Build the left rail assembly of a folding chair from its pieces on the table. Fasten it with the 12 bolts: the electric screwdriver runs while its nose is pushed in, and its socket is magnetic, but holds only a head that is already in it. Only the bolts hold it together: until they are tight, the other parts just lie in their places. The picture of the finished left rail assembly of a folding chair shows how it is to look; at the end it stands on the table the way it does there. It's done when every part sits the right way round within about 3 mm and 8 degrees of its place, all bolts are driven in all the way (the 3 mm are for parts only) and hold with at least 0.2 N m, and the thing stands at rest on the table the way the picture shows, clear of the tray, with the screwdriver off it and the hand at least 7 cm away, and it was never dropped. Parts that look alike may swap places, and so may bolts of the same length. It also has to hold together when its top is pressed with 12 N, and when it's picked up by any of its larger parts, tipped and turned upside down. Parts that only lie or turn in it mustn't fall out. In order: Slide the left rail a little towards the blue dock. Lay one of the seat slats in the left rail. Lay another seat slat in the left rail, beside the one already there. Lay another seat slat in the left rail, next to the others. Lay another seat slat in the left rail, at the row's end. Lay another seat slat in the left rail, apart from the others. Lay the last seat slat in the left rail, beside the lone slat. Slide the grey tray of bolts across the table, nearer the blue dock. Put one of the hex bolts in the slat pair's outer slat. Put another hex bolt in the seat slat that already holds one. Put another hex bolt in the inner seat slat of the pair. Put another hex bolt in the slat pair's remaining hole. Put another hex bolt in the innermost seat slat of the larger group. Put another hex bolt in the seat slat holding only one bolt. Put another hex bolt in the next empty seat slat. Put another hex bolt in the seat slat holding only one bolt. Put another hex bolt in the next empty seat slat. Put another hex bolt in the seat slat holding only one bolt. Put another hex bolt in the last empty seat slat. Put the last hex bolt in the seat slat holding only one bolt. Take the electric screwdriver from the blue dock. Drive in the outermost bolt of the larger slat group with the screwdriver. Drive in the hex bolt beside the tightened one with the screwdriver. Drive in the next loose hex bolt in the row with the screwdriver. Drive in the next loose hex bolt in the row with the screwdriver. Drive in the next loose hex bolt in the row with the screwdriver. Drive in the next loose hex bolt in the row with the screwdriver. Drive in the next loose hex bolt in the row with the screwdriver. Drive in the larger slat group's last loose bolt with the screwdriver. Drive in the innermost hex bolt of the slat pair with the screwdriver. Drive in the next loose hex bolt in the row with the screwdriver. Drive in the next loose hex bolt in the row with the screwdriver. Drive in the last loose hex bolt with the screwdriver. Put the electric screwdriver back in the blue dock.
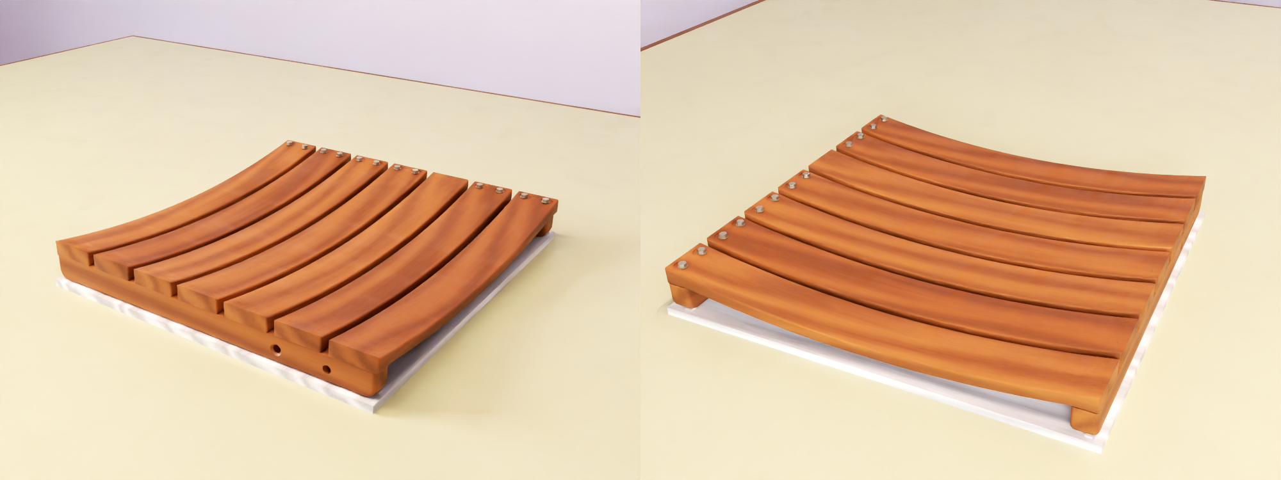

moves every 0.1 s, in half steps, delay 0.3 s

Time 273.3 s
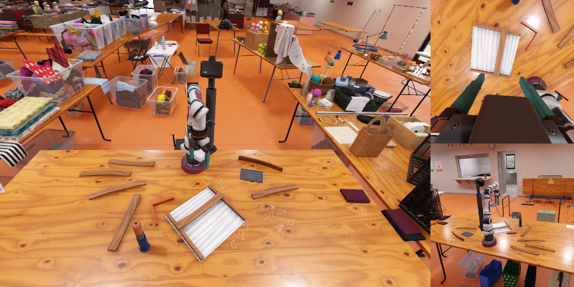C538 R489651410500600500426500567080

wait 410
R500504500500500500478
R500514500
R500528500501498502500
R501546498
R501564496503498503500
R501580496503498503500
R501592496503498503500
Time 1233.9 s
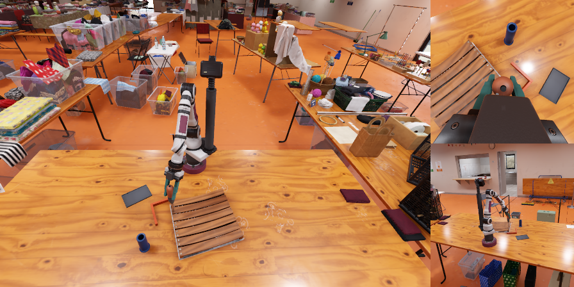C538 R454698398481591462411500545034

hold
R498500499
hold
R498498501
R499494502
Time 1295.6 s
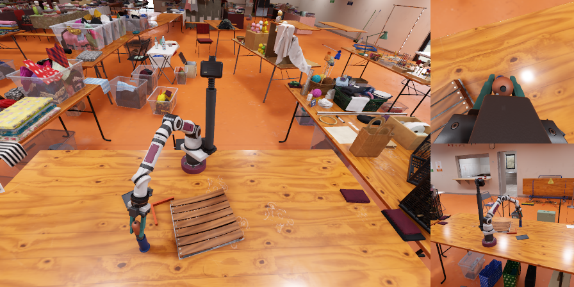C538 R427706356487591460405501532034

R499500502
hold
hold
R499502502502500501528
hold
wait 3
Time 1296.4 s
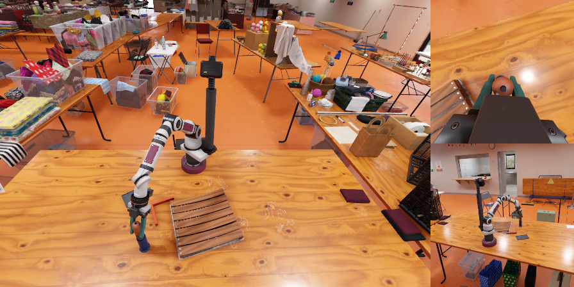C538 R427706356487591460405501532034

hold
R501496502
R502492507
R504482514
R508472521
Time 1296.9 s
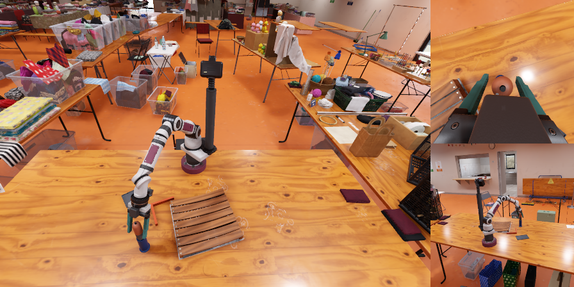C538 R427706357487591461405501532062

R512462529
R516452536
R515450538
R512456537
R508466530
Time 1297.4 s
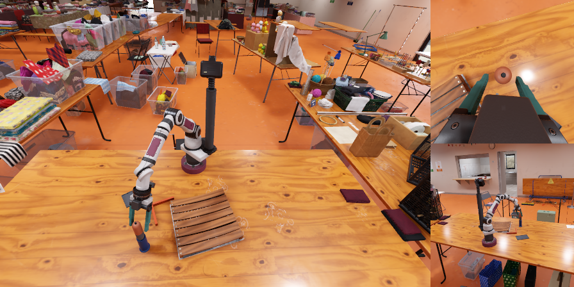C538 R429699362487591460405501532062

R504476520
R503486511
hold
hold
R500500500
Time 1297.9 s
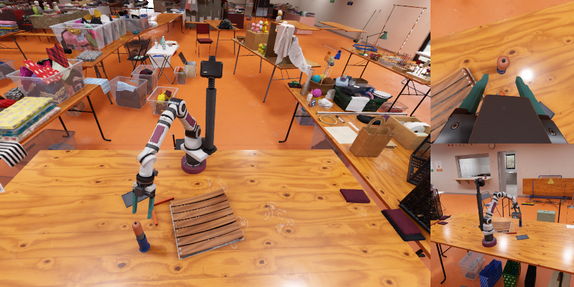C538 R431690369487591460405501532062

hold
hold
hold
hold
hold
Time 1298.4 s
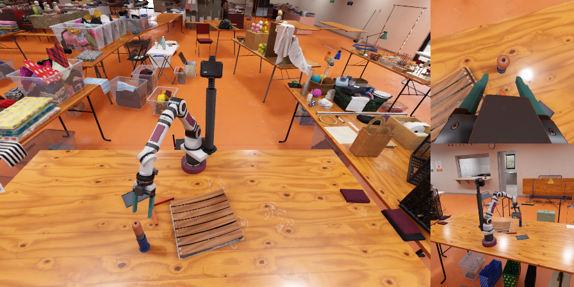C538 R431690370487591461405501532062

hold
hold
hold
hold
hold
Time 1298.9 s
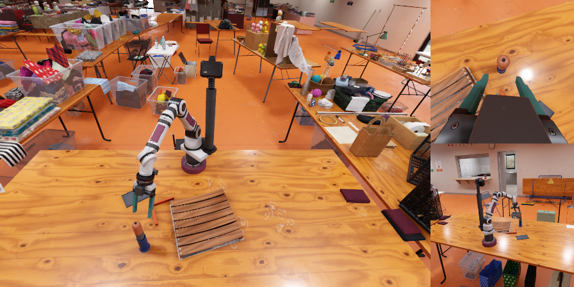C538 R431690370487591461405501532062

done
